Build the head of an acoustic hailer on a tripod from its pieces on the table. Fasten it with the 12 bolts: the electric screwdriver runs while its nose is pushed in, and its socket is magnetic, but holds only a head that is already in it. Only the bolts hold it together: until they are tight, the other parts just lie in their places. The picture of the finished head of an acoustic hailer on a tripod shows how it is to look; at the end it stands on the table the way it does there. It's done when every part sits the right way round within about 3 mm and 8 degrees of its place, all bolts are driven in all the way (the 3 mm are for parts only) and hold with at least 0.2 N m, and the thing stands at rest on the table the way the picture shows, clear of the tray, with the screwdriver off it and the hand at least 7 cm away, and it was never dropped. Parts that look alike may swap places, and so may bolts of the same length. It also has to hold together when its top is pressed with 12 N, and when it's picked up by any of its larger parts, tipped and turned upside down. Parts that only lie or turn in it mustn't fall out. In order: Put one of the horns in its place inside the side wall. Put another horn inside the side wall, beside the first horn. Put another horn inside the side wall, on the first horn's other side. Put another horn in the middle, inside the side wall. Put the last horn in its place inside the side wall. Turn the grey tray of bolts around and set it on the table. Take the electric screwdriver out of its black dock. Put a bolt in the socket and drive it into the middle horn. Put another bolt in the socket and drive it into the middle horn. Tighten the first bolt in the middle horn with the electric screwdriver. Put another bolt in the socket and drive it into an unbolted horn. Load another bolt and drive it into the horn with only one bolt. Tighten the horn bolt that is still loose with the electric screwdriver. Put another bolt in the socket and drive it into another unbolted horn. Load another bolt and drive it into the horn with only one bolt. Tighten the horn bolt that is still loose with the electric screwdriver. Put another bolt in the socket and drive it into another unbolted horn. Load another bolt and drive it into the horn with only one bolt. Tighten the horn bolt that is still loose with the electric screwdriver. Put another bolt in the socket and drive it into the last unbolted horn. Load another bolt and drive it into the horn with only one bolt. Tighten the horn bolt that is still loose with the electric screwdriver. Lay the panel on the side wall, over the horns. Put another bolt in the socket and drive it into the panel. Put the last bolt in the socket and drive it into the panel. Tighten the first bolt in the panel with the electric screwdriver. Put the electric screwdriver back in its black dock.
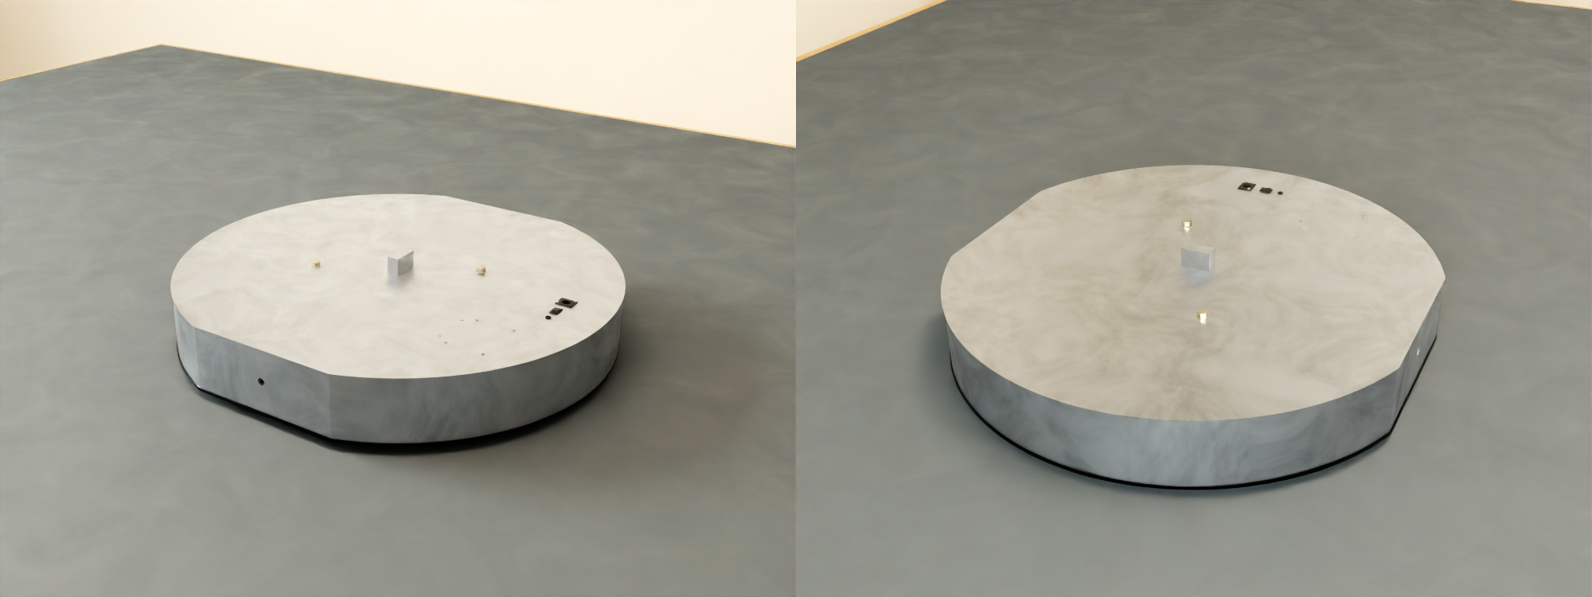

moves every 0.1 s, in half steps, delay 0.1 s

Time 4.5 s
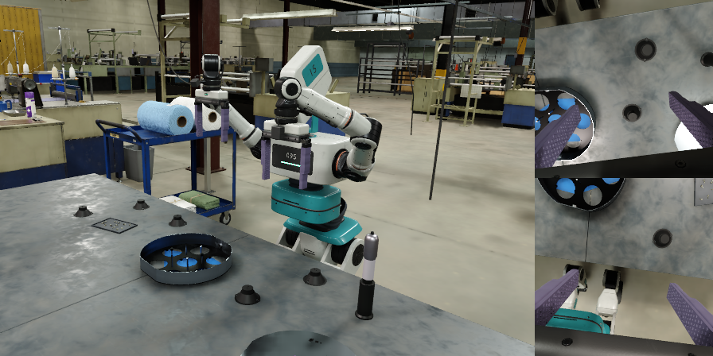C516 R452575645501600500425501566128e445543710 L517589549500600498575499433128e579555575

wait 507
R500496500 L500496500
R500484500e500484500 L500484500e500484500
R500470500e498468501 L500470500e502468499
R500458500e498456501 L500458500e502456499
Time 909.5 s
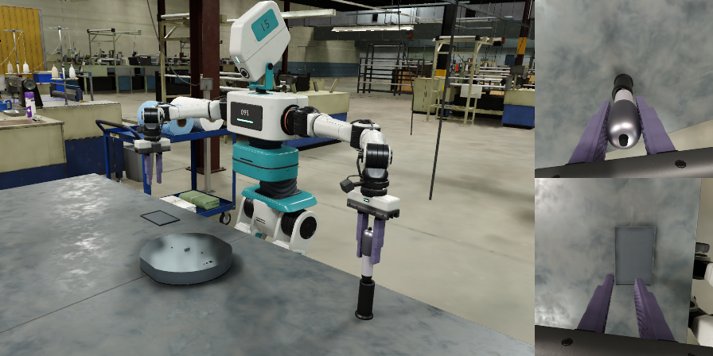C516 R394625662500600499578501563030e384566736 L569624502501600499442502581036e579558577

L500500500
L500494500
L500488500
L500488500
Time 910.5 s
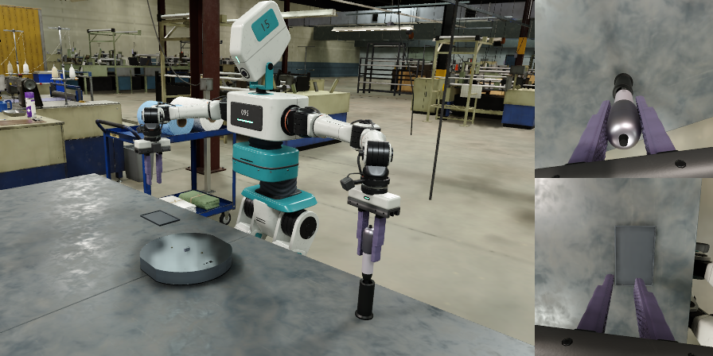C516 R394625661499600499578501563030e384566736 L569623502501600499442501581036e579558577

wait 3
L498502501
L495506503
L498510504
L499514503
L498514501
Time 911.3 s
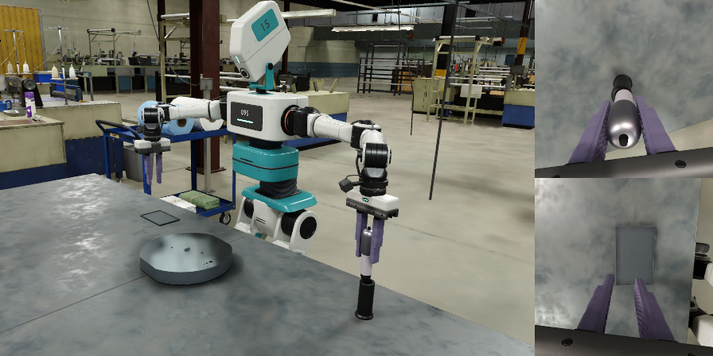C516 R394625661499600499578501563030e384566736 L568624502501600499442501581036e579558577

L500518500
hold
hold
hold
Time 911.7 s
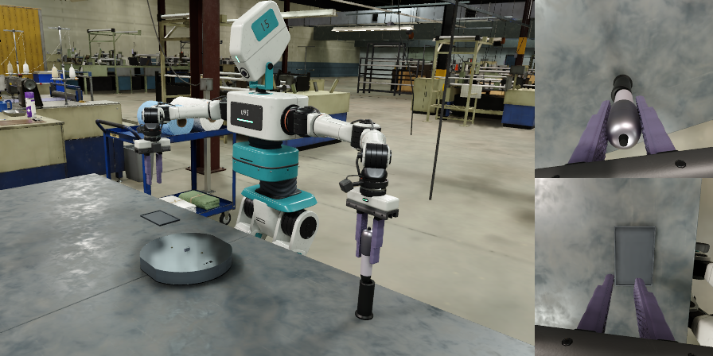C516 R394625662500600499578501563030e384566736 L568624503501600498442502581036e579558577

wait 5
L500514500
L499510498
L499502498
L499496498
L500490500
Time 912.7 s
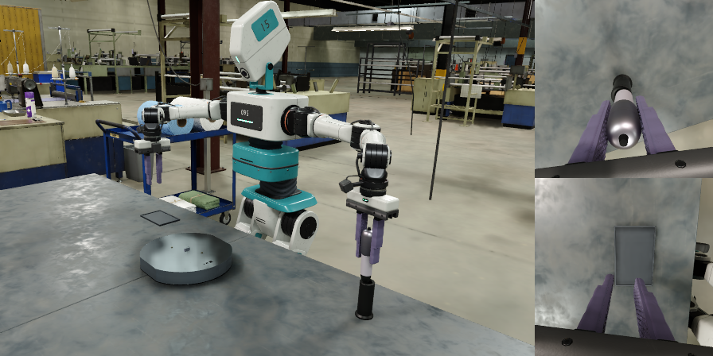C516 R394625661499600499578501563030e384566736 L568624502501600500442501581036e579558577

L501488502
hold
L500496500
hold
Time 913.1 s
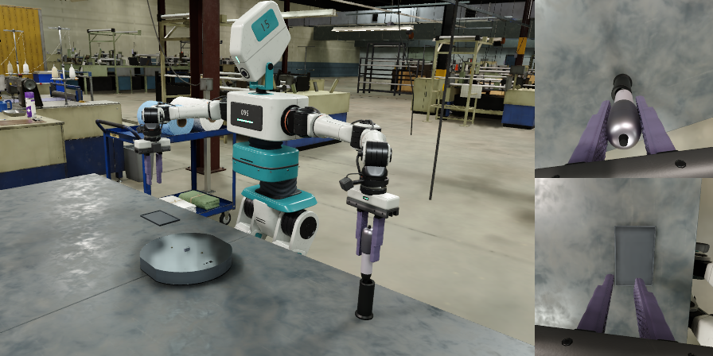C516 R394625661499600499578501563030e384566736 L568623502501600499442501581036e579558577

hold
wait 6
L500502500
L499506498
L501512497
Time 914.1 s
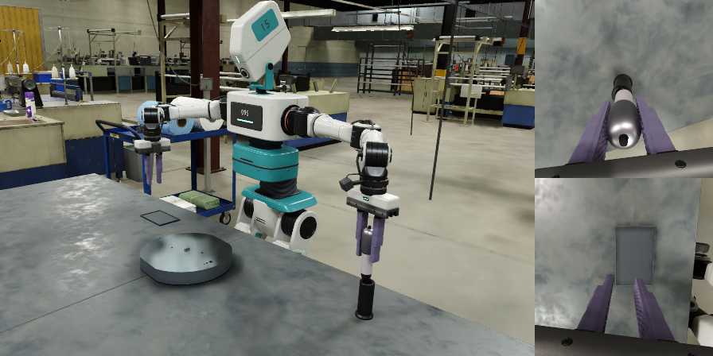C516 R394625661499600499578501563030e384566736 L568624502501600499442501581036e579558577

L502516499
L502516499
L502520499
hold
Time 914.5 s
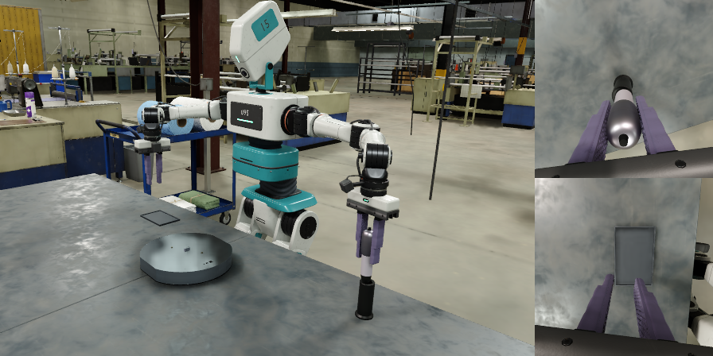C516 R394625662500600499578501563030e384566736 L568624502500600499442501581036e578558577

hold
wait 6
L501514497
L499508498
L499502498
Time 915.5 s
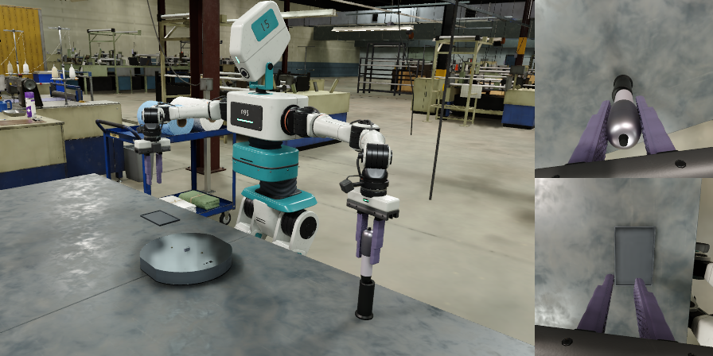C516 R394626662499600499578501563030e384566736 L568624502501600499442501581036e578558577

L499496498
L499490498
L500488500
hold
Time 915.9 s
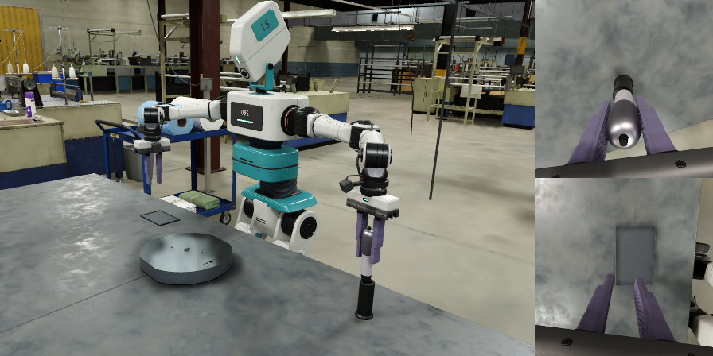C516 R394625661499600499578501563030e384566736 L568623502501600499442501581036e578558577

L500496500
hold
hold
hold
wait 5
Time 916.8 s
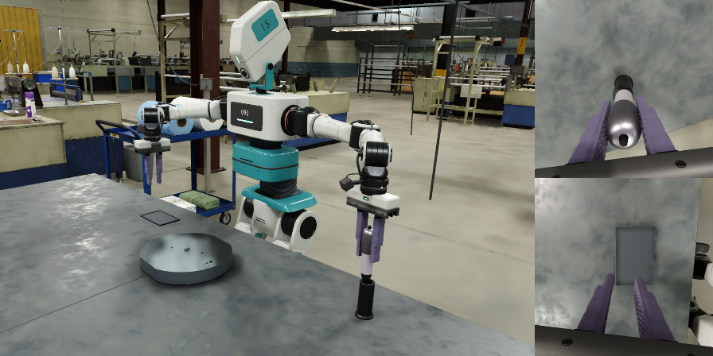C516 R394625661499600499578501563030e384566736 L568623502501600499442501581036e578558577

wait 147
L501498502
L504498502
L505498501
L505500501
L504506500
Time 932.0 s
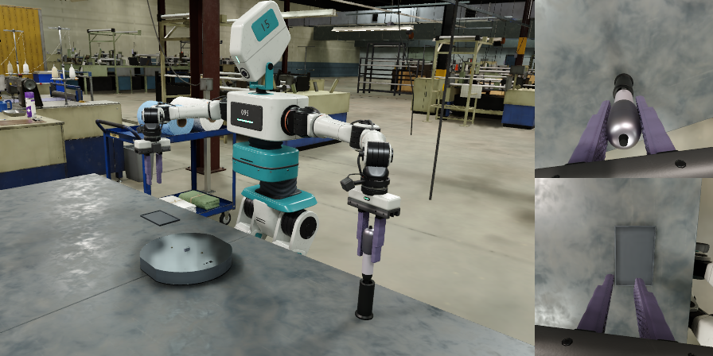C516 R394625661499600499578501563030e384566736 L569623502501600499442501581036e579558577

L503510501
L500510500
L498508501
L498506501
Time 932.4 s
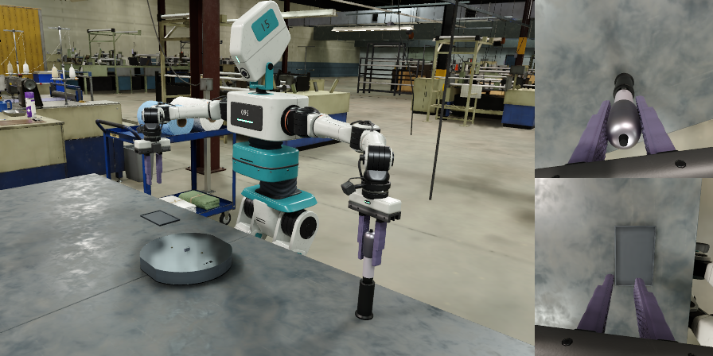C516 R394625661499600499578501563030e384566736 L569626502501600499442501581036e579558577

L500504500
L501502502
L501500502
hold
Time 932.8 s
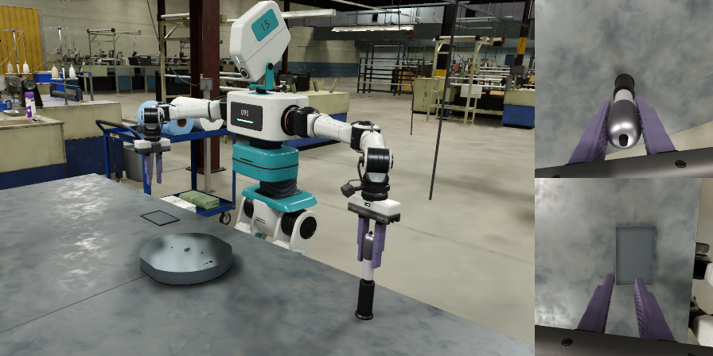C516 R394625661499600499578501563030e384566736 L569627502501600499442501582036e579558577

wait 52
L501500502502500499534
hold
hold
hold
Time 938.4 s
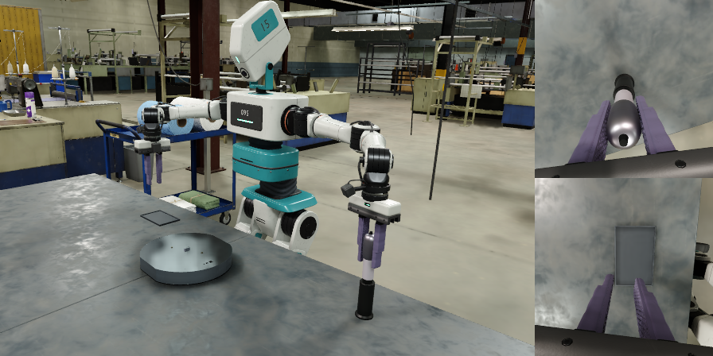C516 R394625661499600499578501563030e384566736 L570627502501600499442501581052e579559577

hold
L497500499
hold
hold
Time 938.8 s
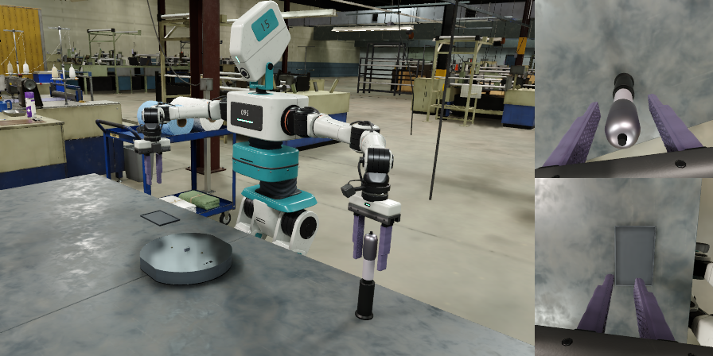C516 R394625661499600499578501563030e384566736 L569627502501600500442501581070e578559577

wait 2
L500496500
L500488500
L500474500
L499454498
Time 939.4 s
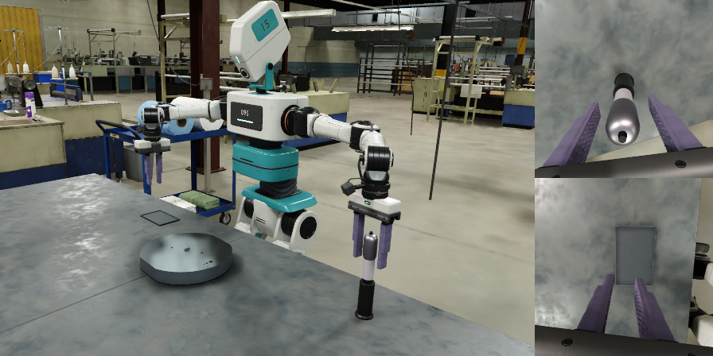C516 R394625661499600499578501563030e384566736 L569624502501600500442501581070e578558577

L499436498
L500424500
L502422499500500500500
L500430500
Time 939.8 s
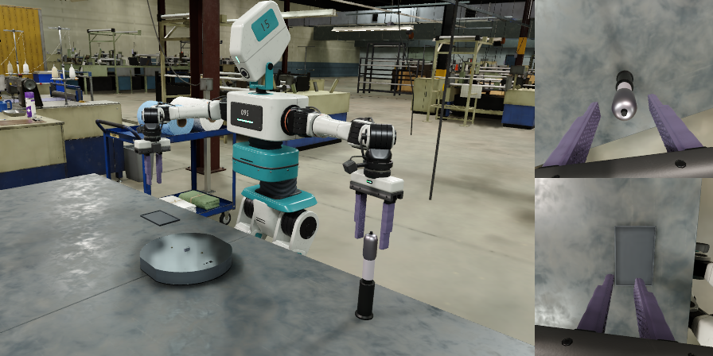C516 R394625662499600499578501563030e384566736 L569606501501600499442501581070e576555575

L498444501
L498460501
L500476500
L500490500
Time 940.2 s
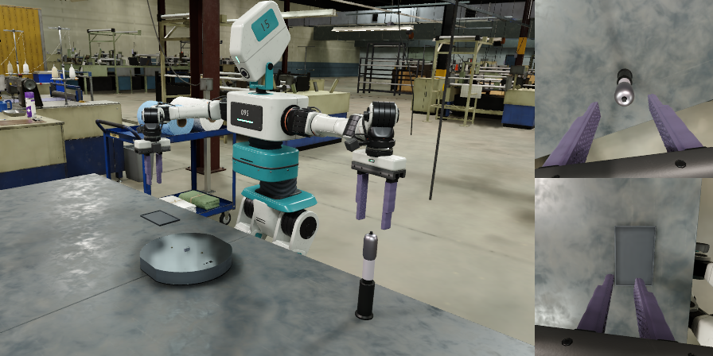C516 R394625661499600499578501563030e384566736 L569598502501600499442501581070e573552574

hold
hold
hold
hold
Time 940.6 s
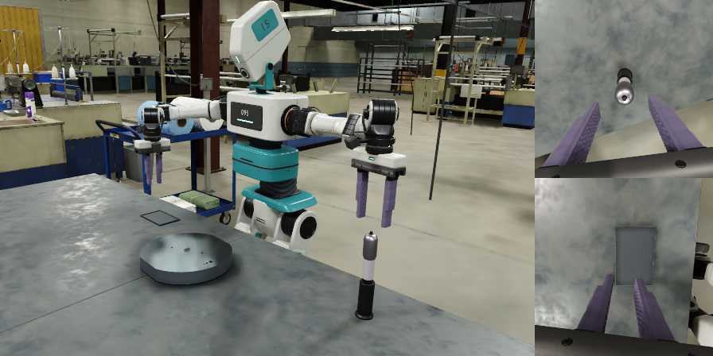C516 R394625661499600499578501563030e384566736 L569598502501600499442501581070e573552574

hold
hold
hold
hold
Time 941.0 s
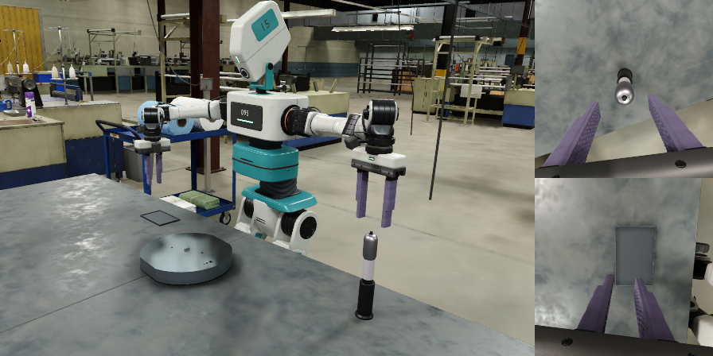C516 R394625661499600499578501563030e384566736 L569598502501600499442501581070e573552574

done
